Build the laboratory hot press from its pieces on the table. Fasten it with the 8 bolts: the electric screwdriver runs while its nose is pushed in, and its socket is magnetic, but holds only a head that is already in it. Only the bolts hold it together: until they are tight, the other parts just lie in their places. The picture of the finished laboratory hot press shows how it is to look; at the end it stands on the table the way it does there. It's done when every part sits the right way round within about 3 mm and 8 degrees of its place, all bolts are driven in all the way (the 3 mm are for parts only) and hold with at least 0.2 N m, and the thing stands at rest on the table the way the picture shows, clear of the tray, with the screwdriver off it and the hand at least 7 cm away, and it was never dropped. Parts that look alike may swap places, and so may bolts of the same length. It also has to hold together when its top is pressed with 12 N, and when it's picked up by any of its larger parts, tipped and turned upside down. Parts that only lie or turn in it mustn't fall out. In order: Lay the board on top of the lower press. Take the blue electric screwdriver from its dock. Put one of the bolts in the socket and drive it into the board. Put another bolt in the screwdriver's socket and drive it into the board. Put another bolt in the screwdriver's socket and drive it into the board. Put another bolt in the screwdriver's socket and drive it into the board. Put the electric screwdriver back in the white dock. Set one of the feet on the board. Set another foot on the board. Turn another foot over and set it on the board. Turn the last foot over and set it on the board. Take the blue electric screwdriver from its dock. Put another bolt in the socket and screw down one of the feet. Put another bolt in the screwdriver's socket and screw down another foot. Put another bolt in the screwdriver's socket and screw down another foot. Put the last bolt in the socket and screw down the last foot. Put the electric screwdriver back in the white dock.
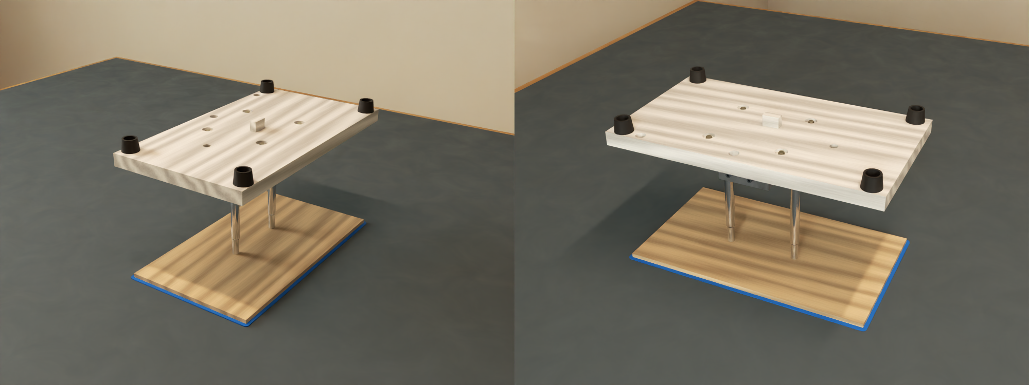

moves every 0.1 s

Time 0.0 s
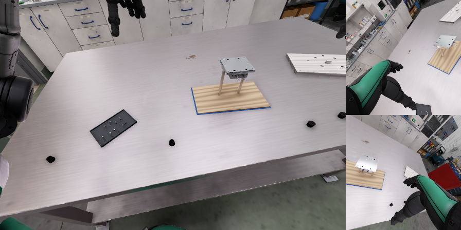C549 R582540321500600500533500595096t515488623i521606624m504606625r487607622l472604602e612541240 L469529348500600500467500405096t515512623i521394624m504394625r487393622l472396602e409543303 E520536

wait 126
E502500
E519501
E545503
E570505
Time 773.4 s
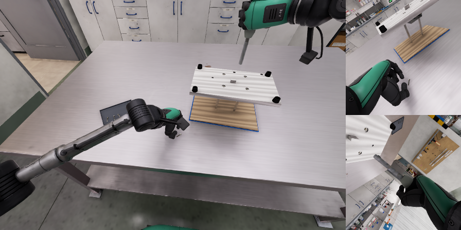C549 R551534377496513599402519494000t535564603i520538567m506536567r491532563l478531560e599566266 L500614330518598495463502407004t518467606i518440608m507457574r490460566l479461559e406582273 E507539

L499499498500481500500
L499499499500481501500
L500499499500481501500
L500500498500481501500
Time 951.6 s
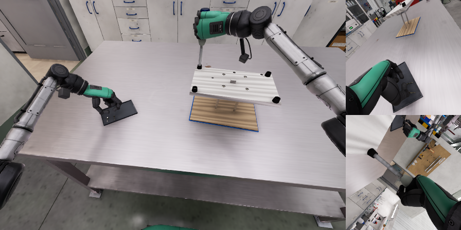C549 R522549403479511597404517477000t535564603i520539566m505537567r491533561l478532559e580553285 L433615356510598484409503458004t518467607i518439608m506457574r490459566l479461560e403577274 E507539

hold
hold
hold
hold
hold
hold
Rl500510489
hold
hold
hold
hold
hold
hold
hold
hold
hold
hold
Ri500507489
Rl499509489
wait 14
Rl500510488
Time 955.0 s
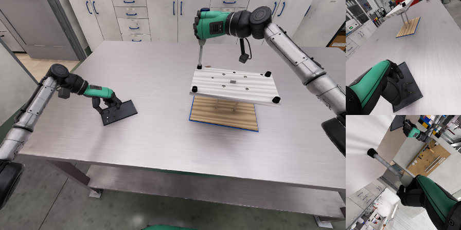C549 R522549403479511597404517477000t535564603i520539566m505537567r491533561l478532559e580554285 L433615356510598484409503458004t518467607i518439608m506457574r490459566l479461560e403577274 E507539

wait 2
R500497499
R500495499
R500495499
R500498499
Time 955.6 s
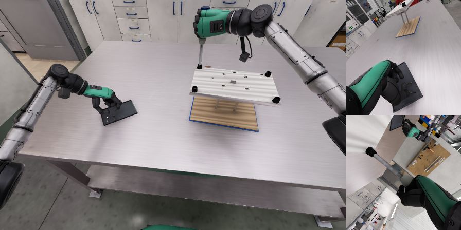C549 R522548403479511597404517477000t535564603i520539566m505537567r491533561l478532559e580553285 L433615356510598484409503458004t518467607i518439608m506457574r490459566l479461560e403577274 E507539

R500501499
R500503499
R500502499
R500501500
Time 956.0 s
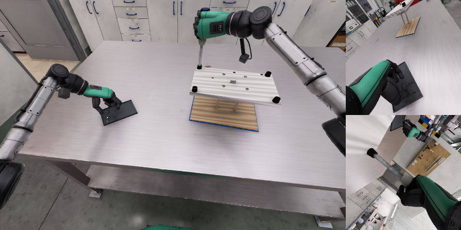C549 R522549402479511597404517477000t535564603i520539566m505537567r491533561l478532559e580554284 L433615356510598484409503458004t518467607i518439608m506457574r490459566l479461560e403577274 E507539

R500501500
R500499499
hold
R500499500
hold
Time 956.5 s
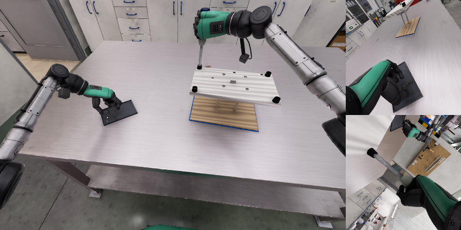C549 R522549402479511597404516477000t535564603i520539566m505537567r491533561l478532559e580554284 L433615356510598484409503458004t518467607i518439608m506457574r490459566l479461560e403577274 E507539

hold
hold
hold
Rl500510489
hold
hold
hold
hold
Ri501507489
hold
hold
hold
hold
Ri500507489
Rl499509489
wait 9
R500502499
R500503499
R500505500501500500500
R500506500
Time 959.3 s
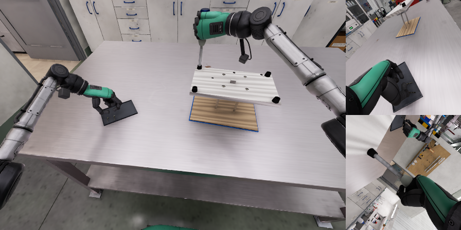C549 R522550402479511597404516477000t535564603i520539566m505537567r491533561l478532559e580554285 L433615356510598484409503458004t518467607i518439608m506457574r490459566l479461560e403577275 E507539

Rl500510488
R500506501501500500500
hold
R501506501502500500500
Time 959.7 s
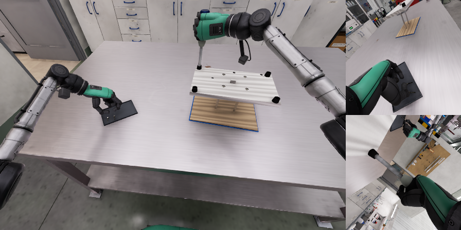C549 R522550402479511597404516477000t535564603i520539566m505537567r491533561l478532559e580555285 L433615356510598484409503458004t518467607i518439608m506457574r490459566l479461560e403578275 E507539

hold
R501506501503500500500
hold
R500507501
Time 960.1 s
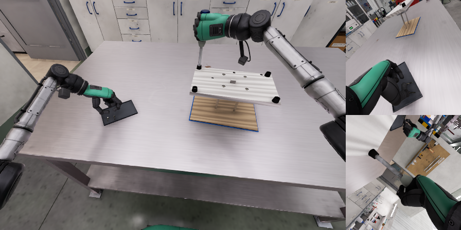C549 R522550402479510597404516478000t535564603i520539566m505537567r491533561l478532559e580555285 L433615356510598484409503458004t518467607i518439608m506457574r490459566l479461560e403578275 E507539

hold
hold
R501507502
hold
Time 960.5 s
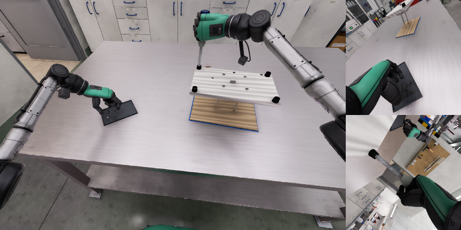C549 R522550403479510597404516477000t535564603i520539566m505537567r491533561l478532559e580555285 L433615357510598484409503458004t518467607i518439608m506457574r490459566l479461560e403578275 E507539

hold
hold
hold
hold
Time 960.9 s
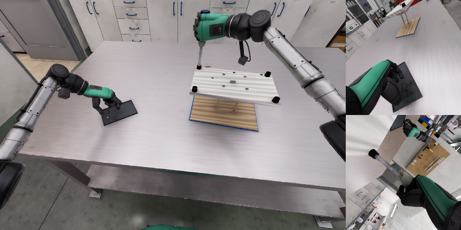C549 R522550403479510597404516477000t535564603i520539566m505537567r491533561l478532559e580555285 L433615357510598484409503458004t518467607i518439608m506457574r490459566l479461560e403578275 E507539

hold
hold
hold
hold
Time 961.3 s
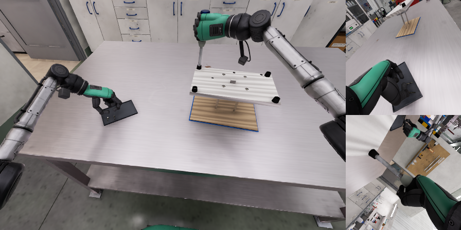C549 R522550403479510597404516477000t535564603i520539566m505537567r491533561l478532559e580555285 L433615357510598484409503458004t518467607i518439608m506457574r490459566l479461560e403578275 E507539

hold
hold
Re467535497
hold
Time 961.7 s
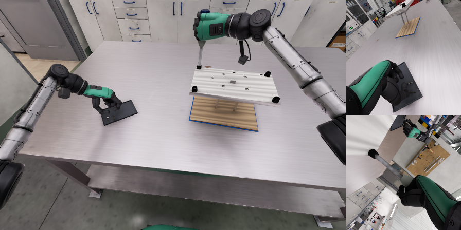C549 R522550403479509597404516477000t535564603i520539566m505537567r491533561l478532559e576558285 L433615357510598484409503458004t518467607i518439608m506457574r490459566l479461560e403578275 E507539

hold
R502506501
R501504501
R501503502501500500500
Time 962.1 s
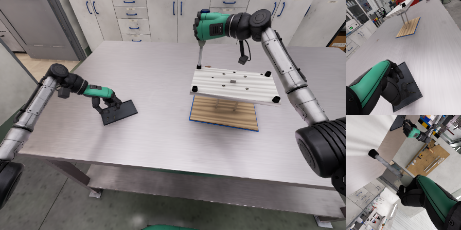C549 R522550402479510597404516477000t535564603i520539566m505537566r491533561l478532559e572562285 L433615356510598485409503458004t518467607i518439608m506457574r490459566l479461560e403577275 E507539

R501503502500500500500
hold
R501503501
hold
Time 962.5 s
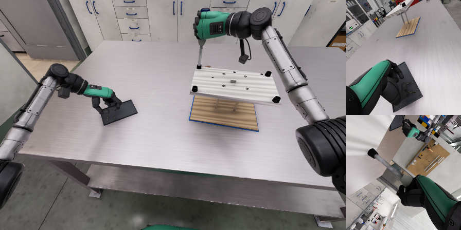C549 R522549402479511597404515477000t535564603i520539566m505537566r491533561l478532559e572562285 L433615356510598484409503458004t518467607i518439608m506457574r490459566l479461560e403577274 E507539

R501502500
R500503500501500499500
R500503501i500507490
hold
